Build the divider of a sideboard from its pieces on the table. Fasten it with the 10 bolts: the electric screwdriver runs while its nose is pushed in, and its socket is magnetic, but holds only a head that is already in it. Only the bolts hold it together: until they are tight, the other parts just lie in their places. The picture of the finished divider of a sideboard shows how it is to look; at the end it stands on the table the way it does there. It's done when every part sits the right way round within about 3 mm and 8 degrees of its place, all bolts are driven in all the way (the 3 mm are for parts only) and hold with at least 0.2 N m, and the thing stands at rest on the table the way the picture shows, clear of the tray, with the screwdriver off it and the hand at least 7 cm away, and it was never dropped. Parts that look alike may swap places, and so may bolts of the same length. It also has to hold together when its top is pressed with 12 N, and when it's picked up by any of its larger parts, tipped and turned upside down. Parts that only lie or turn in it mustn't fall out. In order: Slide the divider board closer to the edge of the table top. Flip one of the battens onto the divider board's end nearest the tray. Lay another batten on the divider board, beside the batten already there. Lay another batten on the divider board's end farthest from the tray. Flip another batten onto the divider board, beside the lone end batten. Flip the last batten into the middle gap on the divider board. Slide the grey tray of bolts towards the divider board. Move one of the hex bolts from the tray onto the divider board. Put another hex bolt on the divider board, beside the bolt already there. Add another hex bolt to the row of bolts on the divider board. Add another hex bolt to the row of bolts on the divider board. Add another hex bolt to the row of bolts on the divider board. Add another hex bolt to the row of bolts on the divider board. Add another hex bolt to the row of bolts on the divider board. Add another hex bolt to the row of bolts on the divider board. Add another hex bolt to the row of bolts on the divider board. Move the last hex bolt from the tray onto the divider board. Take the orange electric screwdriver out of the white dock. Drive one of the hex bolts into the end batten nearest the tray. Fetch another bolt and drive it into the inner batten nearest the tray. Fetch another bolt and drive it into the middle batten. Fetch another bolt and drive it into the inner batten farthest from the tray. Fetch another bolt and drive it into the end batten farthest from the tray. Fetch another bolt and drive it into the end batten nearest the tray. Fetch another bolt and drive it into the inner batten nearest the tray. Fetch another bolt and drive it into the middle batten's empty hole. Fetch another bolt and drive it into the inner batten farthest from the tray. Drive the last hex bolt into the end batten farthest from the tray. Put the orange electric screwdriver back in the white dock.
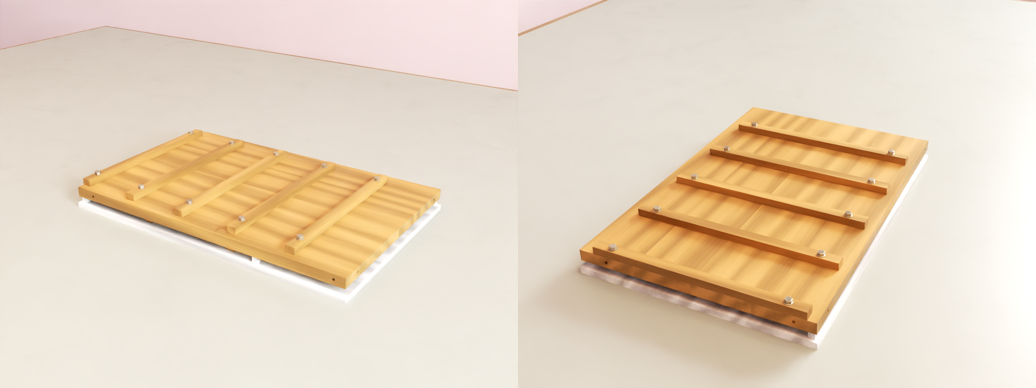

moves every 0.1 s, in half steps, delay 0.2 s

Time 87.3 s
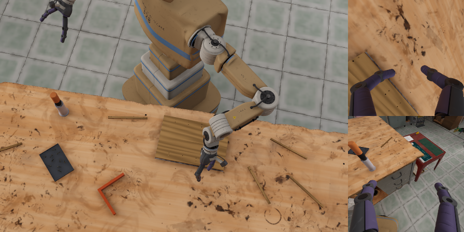C568 R377878504447567449431500572126t500426646i500574647e399813589 L544916347491588453433460437051t500539640i500472631e597845402

L537514484485528488500t500493496i500505500
L537516484486528489500t500495499i500503500
L535516485487526491500t500495500
L530514489489520492500t500495500
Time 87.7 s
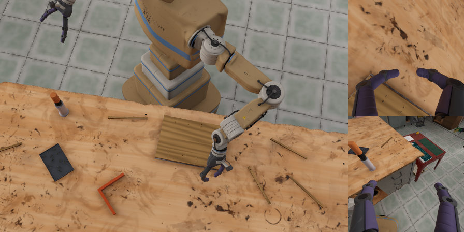C568 R377878504447567449431500572126t500426646i500574647e399814589 L552919343488584447418461458032t500529630i500480631e604846409

L520510495493514495500t500497499i500501499
L509504500495508498500t500493497i500508496
Lt500489495i500516491
L501496502t500486494i500520489
